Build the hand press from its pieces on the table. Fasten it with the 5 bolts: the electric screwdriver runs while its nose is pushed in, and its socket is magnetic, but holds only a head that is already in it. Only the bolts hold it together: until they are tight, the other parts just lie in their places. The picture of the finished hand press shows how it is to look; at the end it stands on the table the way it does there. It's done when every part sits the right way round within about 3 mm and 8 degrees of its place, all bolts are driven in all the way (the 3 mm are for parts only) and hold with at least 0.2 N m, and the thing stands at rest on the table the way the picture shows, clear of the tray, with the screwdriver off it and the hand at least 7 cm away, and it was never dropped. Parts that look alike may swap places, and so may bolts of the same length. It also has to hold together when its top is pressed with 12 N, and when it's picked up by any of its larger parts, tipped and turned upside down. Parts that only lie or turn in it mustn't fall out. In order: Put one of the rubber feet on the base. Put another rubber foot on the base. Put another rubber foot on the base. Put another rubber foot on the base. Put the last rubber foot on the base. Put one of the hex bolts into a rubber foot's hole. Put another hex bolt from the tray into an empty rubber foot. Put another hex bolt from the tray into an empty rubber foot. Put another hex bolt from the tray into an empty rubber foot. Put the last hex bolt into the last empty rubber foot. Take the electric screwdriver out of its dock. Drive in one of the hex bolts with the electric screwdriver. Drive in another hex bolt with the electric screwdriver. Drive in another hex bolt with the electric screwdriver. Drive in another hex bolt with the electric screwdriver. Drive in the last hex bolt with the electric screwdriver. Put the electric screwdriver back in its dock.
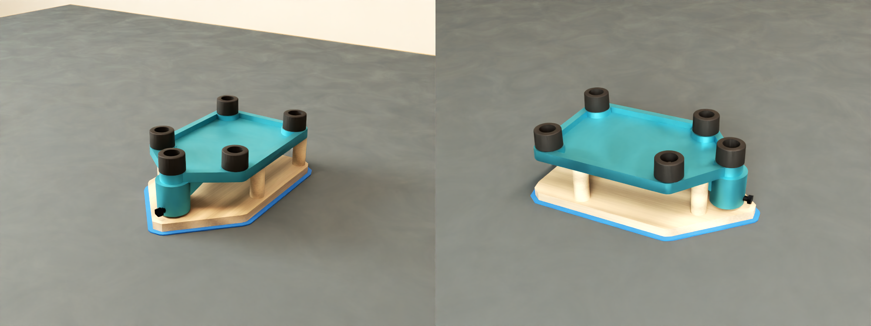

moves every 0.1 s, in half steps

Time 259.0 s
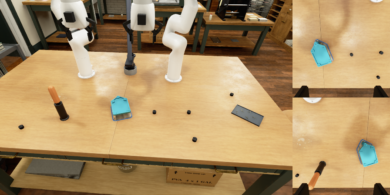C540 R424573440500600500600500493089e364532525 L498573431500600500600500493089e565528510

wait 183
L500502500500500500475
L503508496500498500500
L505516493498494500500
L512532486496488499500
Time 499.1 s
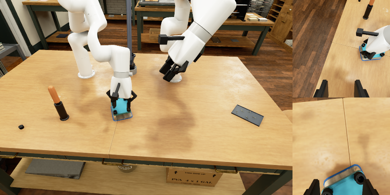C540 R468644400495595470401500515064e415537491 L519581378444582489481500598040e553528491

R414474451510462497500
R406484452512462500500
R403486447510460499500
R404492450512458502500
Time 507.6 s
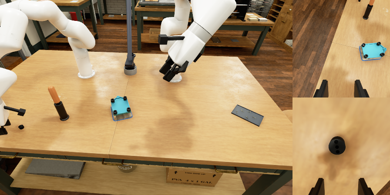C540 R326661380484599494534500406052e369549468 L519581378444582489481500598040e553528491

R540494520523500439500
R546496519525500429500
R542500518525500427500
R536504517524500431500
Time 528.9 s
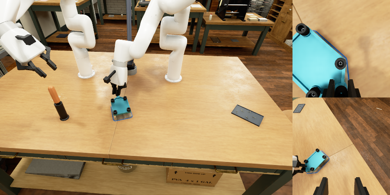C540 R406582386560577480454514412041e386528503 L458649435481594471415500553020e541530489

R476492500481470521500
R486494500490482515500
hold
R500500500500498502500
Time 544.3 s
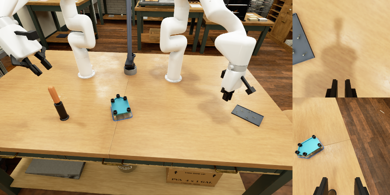C540 R403581386554582481467500406041e386528503 L606632406503600494413500451011e558528496

L607506518506478503500
L605508517504478503500
L602510519504480503500
L598512520504480503500
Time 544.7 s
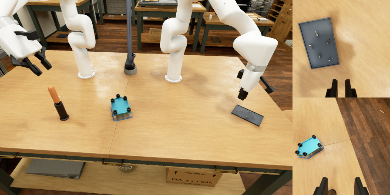C540 R403581386554582481467500406041e386528503 L626633409502600497420500440011e564530488

L584514518504482503500
L569512514504486501500
L547510507502490500500
L530508504
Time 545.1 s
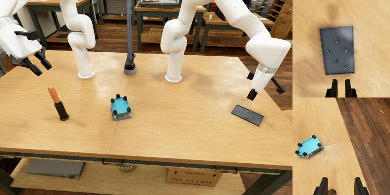C540 R403581386554582481467500406041e386528503 L641636413500600500427500431011e570533481

L516506504500496500500
hold
hold
L500500500
hold
L500500500
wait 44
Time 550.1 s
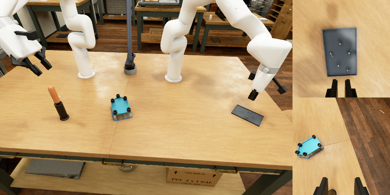C540 R403581386554582481467500406041e386528503 L642637413500600500428500431011e571534480

L504504501500496498500
L510512499503490494500
L518526499505482491500
L527538498506476489500
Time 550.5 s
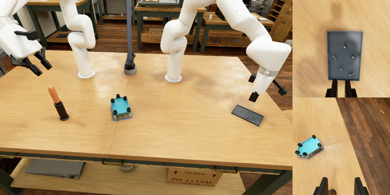C540 R403581386554582481467500406041e386528503 L644639413504600502433504426011e571534478

L535552499506470487500
L535560499504468486500
L527564496502470488500
L527560498501474492500
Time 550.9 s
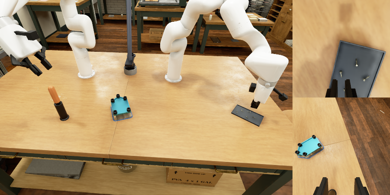C540 R403581386554582481467500406041e386528503 L651651412511599507451511413011e575540470

L518548499499484496500
L512536500499490496500
L508522501
L502514498500498500500
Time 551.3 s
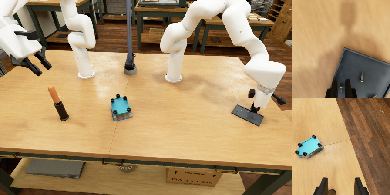C540 R403581386554582481467500406041e386528503 L654660412513599508460512409011e577544465

L502504498
hold
L498502502
hold
hold
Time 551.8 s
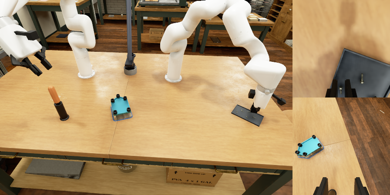C540 R403581386554582481467500406041e386528503 L654660412513599508460512409011e578544465

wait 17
L500504500
L502508500498500498500
L502510502
L502510502498498498500
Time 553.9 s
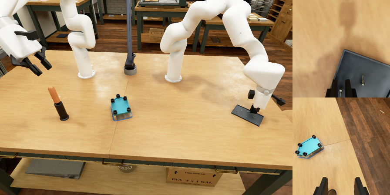C540 R403581386554582481467500406041e386528503 L654661412514599507460512409011e578544464

L502508500
L500508502500500498500
L500504500
L500502500
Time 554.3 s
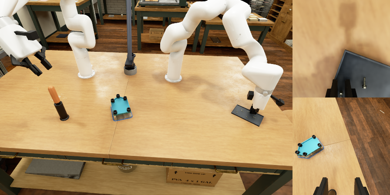C540 R403581386554582481467500406041e386528503 L654663412515599507461512409011e578545464

L502502500
L500504500
L500504500
L500504500
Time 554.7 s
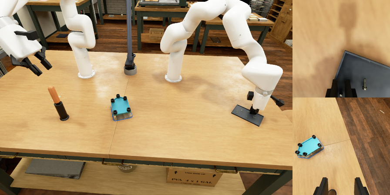C540 R403581386554582481467500406041e386528503 L654663412515599507461512409011e578545463

L502504500
L500500500
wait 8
L502502500
hold
hold
hold
hold
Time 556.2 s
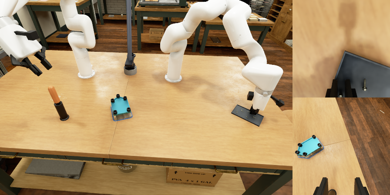C540 R403581386554582481467500406041e386528503 L655664412515599507461512409011e578545463

hold
L500500502
hold
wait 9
L500502500500500500489
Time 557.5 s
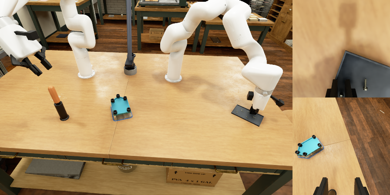C540 R403581386554582481467500406041e386528503 L655664413515599507461512409011e578545463

hold
hold
hold
hold
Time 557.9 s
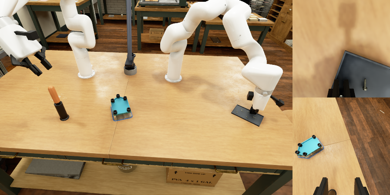C540 R403581386554582481467500406041e386528503 L655664413515599507461512409006e578545463

hold
L500500500
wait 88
L500498500
L498492500500502500500
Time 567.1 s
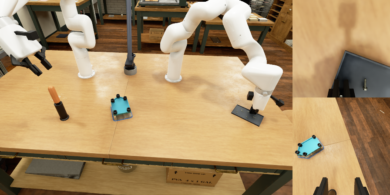C540 R403581386554582481467500406041e386528503 L654664413515599507461512409006e578545463

L490482501500510500500
L478468499498522502500
L462458496498536502500
L446448496498552502500
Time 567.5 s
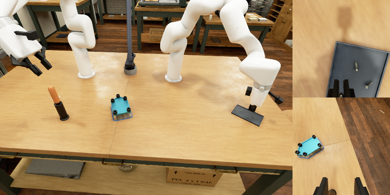C540 R403581386554582481467500406041e386528503 L649656412515599502444511418006e575540468

L426448495500566502500
L416452496500576502500
L406460494499582504500
L402464496499584506500
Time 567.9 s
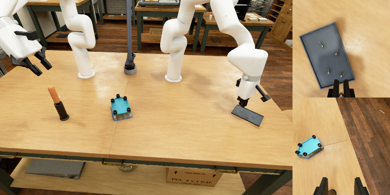C540 R403581386554582481467500406041e386528503 L631647411513599494408509461006e568532482

L400466495499584506500
L398472495497584506500
L396476495497580506500
L392476494495580505500
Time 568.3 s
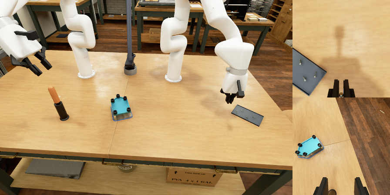C540 R403581386554582481467500406041e386528503 L609641410504599487402506519006e560528494

L394480495493576507500
L389482496490576511500
L392482494488572514500
L392482494487568518500
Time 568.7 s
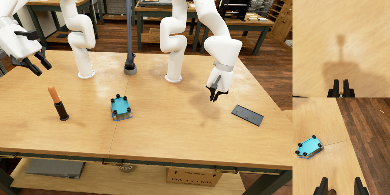C540 R403581386554582481467500406041e386528503 L589637409490598482421504561006e555527503

L392486494487566520500
L390486494486562524500
L387488496488558527500
L391488496489552531500
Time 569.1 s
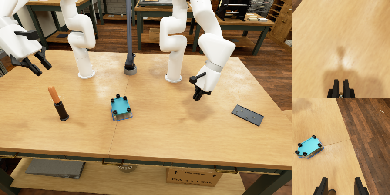C540 R403581386554582481467500406041e386528503 L563634408465592483460501591006e554527506

L389490496491550533500
L391492496491542535500
L389494496493536537500
L393498496494526538500
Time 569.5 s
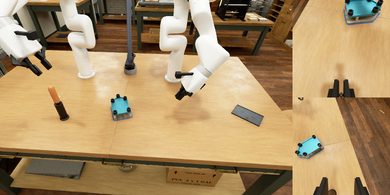C540 R403581386554582481467500406041e386528503 L541633408440580492488501599006e555527501

L391500496496520540500
L389500496498514542500
L394502495498508542500
L391506496500502542500
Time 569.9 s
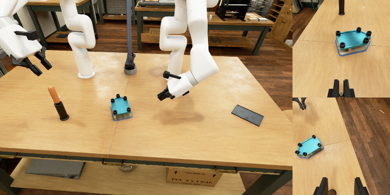C540 R403581386554582481467500406041e386528503 L520633408422562497497501600006e554528491

L393508496500500542500
L395512497500498544500
L397518497500498544500
L405524498498498540500
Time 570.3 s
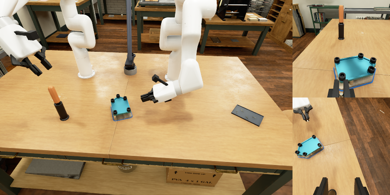C540 R403581386554582481467500406041e386528503 L499635407407536498498500600006e552532478

L413528499499498536500
L431532500500498528500
L450532499501498520500
L466530499500498514500
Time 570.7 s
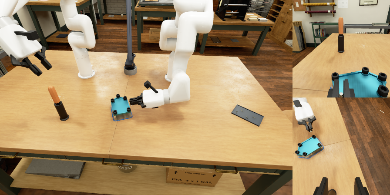C540 R403581386554582481467500406041e386528503 L484641407401516497497501600006e550539464

L480524501501498508500
L490516501501500504500
L496510499
L498504500
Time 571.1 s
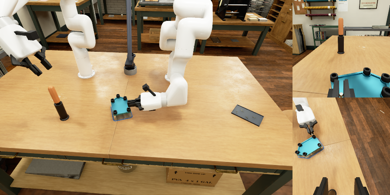C540 R403581386554582481467500406041e386528503 L481645407401512497497500600006e549543459

hold
hold
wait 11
L500506500
L500510500
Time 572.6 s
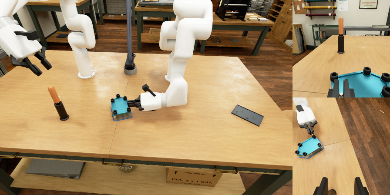C540 R403581386554582481467500406041e386528503 L481645407401512497497500600006e549543459

L498514500
L498514498
L498514500
hold
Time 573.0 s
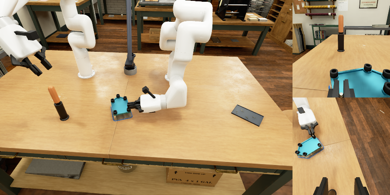C540 R403581386554582481467500406041e386528503 L480648407401512497497500600006e549545456

L498502500
hold
hold
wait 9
L502504500
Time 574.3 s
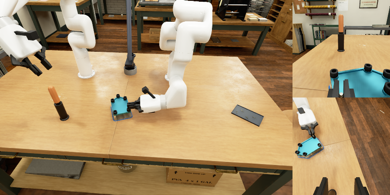C540 R403581386554582481467500406041e386528503 L480648407401512497497500600006e549545456

L502506500
L502506500
L500506500
hold
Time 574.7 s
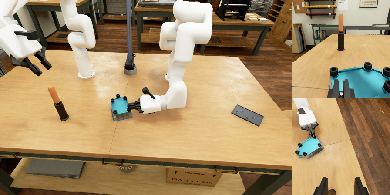C540 R403581386554582481467500406041e386528503 L480649407401512497497500600006e549546455

hold
hold
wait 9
L500502500500500500515
L500502500500500500505
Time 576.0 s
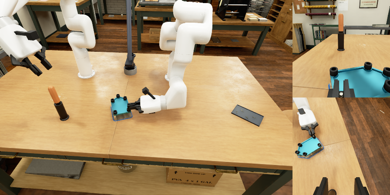C540 R403581386554582481467500406041e386528503 L480650407401512497497500600006e549546455

hold
hold
hold
hold
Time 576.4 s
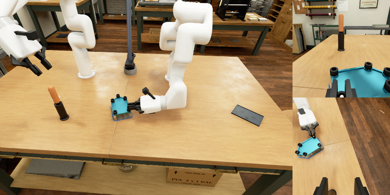C540 R403581386554582481467500406041e386528503 L480650407401512497497500600011e549546455

hold
hold
hold
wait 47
L504496503500500498500
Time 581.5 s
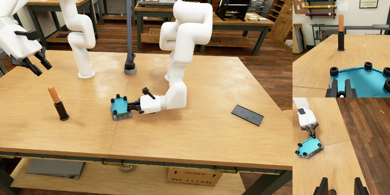C540 R403581386554582481467500406041e386528503 L480650407401512497497500600011e549546455

L510486503501500494500
L523472507500500488500
L539462512499500480500
L560460521501500468500
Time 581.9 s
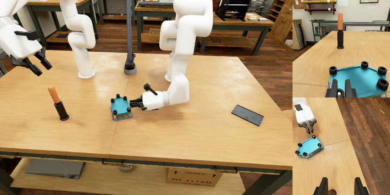C540 R403581386554582481467500406041e386528503 L485645409402520497497501600011e550540463

L575462527502500460500
L590468531502500456500
L602476537501502452500
L608486536501502450500
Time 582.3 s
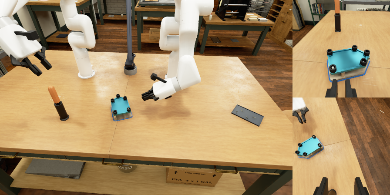C540 R403581386554582481467500406041e386528503 L503638415412548497496501600011e552529488

L607490532503502452500
L607494528503500452500
L609496526501500452500
L608500524503502454500
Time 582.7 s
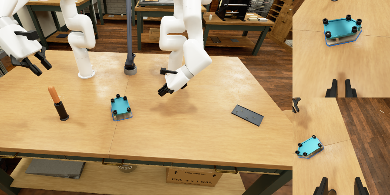C540 R403581386554582481467500406041e386528503 L522637421430572497496501600011e554527508

L610502520502502456500
L613502517502502458500
L613504515504502460500
L616504509504502462500
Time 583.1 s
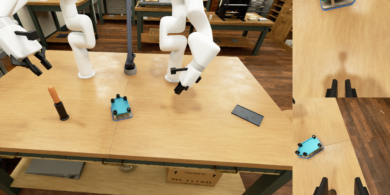C540 R403581386554582481467500406041e386528503 L548637426457590498497501600011e553528516

L615506503501504464500
L615508499501506466500
L612508496503506468500
L617508491500508470500
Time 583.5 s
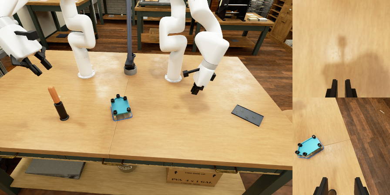C540 R403581386554582481467500406041e386528503 L568638426477597500500500600011e552528514

L611510488500510476500
L611514484501512480500
L610514480501514482500
L609516476500514486500
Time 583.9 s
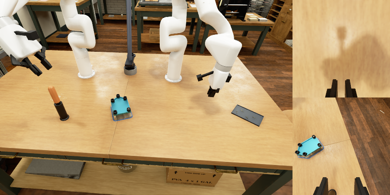C540 R403581386554582481467500406041e386528503 L594641423493600501508500600011e556527504

L607518475499514490500
L605522473499516494500
L608522469499518496500
L602524468500518498500
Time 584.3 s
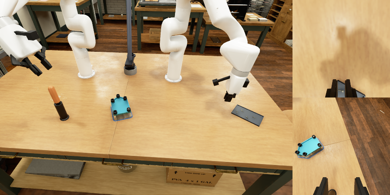C540 R403581386554582481467500406041e386528503 L616645417498600501520500598011e563529489

L597526470500518500500
L593530469500518500500e554534437
L594534467498518500500
L582538467498518500500
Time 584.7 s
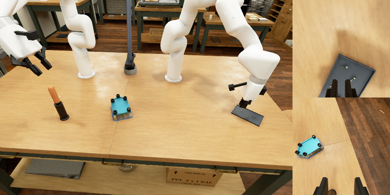C540 R403581386554582481467500406041e386528503 L636651410498600501533500595011e573536475

L569540474498516498500
L549538483498512498500
L532532487498508500500
L520522491
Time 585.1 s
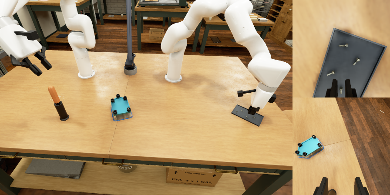C540 R403581386554582481467500406041e386528503 L647658406498600501541500591011e581543468

L509514495
L502506498500500498500
hold
hold
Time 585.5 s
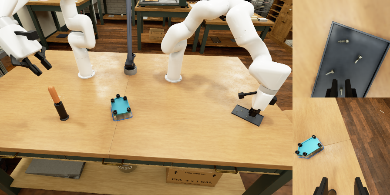C540 R403581386554582481467500406041e386528503 L648661406499600501542500591011e583545466

hold
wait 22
L500502500
L500504500
L502508500500502500500
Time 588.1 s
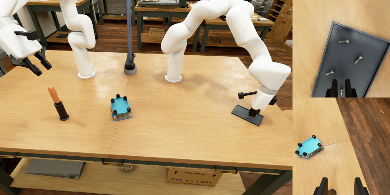C540 R403581386554582481467500406041e386528503 L648661406499600501542500591011e583545466

L502510500
L502510500500502500500
L500510500
hold
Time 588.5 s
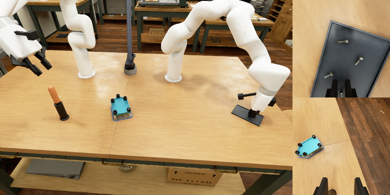C540 R403581386554582481467500406041e386528503 L649663406499600501543500590011e583546466

L500506500
hold
L500504502
L500502500
